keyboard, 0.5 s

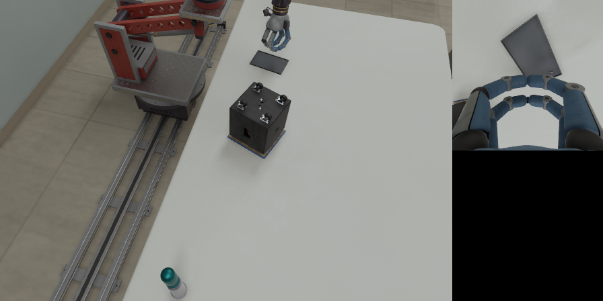R 200 909 1086, -3 98 -21, 81 15 56, 0, tips 19 -7 130, 18 6 129, -18 9 131, -18 -9 131. Base. Camera 1001, 0 84 54, 100 0 0

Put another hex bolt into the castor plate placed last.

> d7 r18 s9 k2 e32 l8
